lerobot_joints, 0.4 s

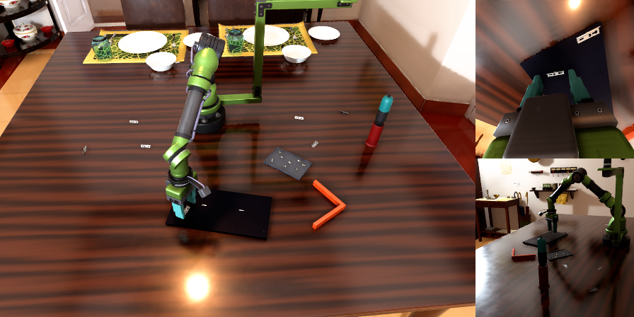R joints -13 43 -30 91 9 61 79, 468 -65 37, 0 -1 -100, -86 51 -1, 54. Camera 1111 41 865, -71 6 -70, 9 100 0
{"j1.pos": -13.0, "j2.pos": 43.4, "j3.pos": -29.7, "j4.pos": 91.1, "j5.pos": 8.9, "j6.pos": 61.0, "j7.pos": 78.5, "grip.pos": 57}

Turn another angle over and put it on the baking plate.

{"j1.pos": -12.3, "j2.pos": 43.9, "j3.pos": -28.9, "j4.pos": 92.1, "j5.pos": 9.9, "j6.pos": 59.1, "j7.pos": 77.5, "grip.pos": 49}
